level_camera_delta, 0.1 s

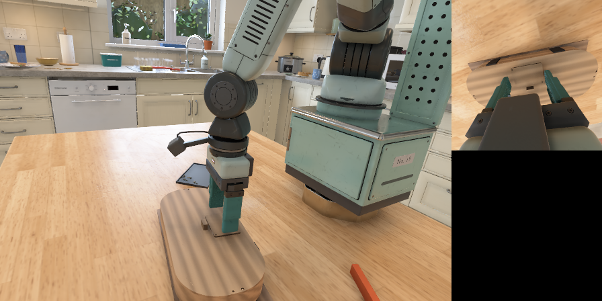R 14 290 447, 0 100 -1, 32 -1 -95, 73. Camera 370, 2 35 94, 100 -7 0

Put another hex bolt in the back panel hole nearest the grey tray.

R494480517502497498460
